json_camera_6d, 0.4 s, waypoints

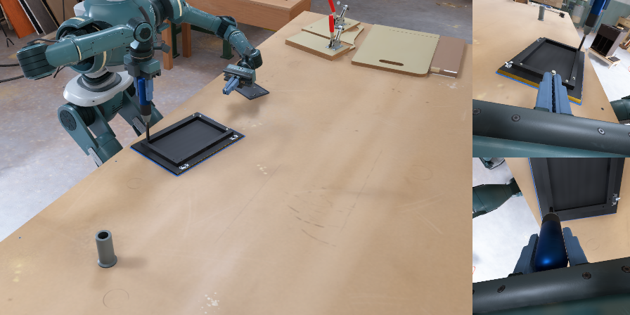R -285 -196 1658, -3 82 57, 79 37 -50, 35. L -33 -237 1894, -47 65 -60, -88 -29 38, 2. Base. Camera 991, 2 -82 -58
{"right": {"position": [-0.285, -0.196, 1.658], "rotation": [0.618, -0.430, 0.658, 0.785, 0.371, -0.496], "gripper": 0.035}, "left": {"position": [-0.033, -0.237, 1.894], "rotation": [-0.075, -0.703, -0.707, -0.879, -0.288, 0.380], "gripper": 0.002}, "base": [0.000, 0.000, 0.000]}

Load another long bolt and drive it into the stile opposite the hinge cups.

{"right": {"position": [-0.285, -0.193, 1.661], "rotation": [0.625, -0.426, 0.654, 0.780, 0.372, -0.502], "gripper": 0.000}, "left": {"position": [-0.033, -0.236, 1.894], "rotation": [-0.075, -0.703, -0.707, -0.879, -0.288, 0.379], "gripper": 0.000}, "base": [0.000, 0.000, 0.000]}
